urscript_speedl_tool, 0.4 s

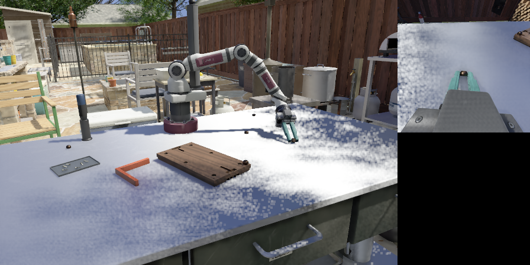R 380 427 1177, 4 53 -85, -100 0 -5, 19. Camera 444, -1 31 95, 100 3 0

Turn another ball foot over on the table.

speedl(in_tool([-0.001, 0.000, 0.002, 0.00, 0.00, 0.00]), a=5)
rq_move(156)
